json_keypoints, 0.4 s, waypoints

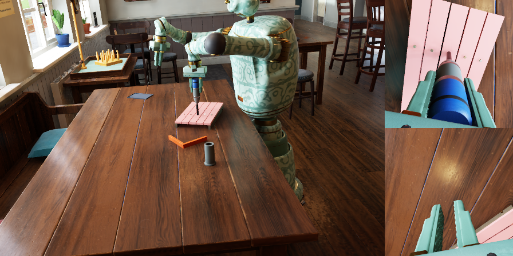R 512 -322 270, 21 0 -98, -92 -34 -20, 16. L 393 -19 174, 0 -1 -100, 81 -58 0, 35. Base. Camera 927 1586 683, -27 -88 -39, -94 32 -6
{"right": {"points": [486.9, -321.3, 387.2, 528.5, -315.5, 273.4, 495.6, -327.7, 266.4]}, "left": {"points": [393.2, -18.0, 294.2, 415.4, -34.9, 174.3, 371.0, -3.1, 174.0]}, "base": [0.0, 0.0, 0.000]}

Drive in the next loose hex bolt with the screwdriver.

{"right": {"points": [488.5, -321.8, 387.1, 529.4, -315.3, 273.0, 496.3, -327.4, 266.1]}, "left": {"points": [393.0, -19.9, 291.7, 411.2, -32.5, 171.6, 374.7, -6.6, 171.7]}, "base": [0.3, 0.3, -0.001]}
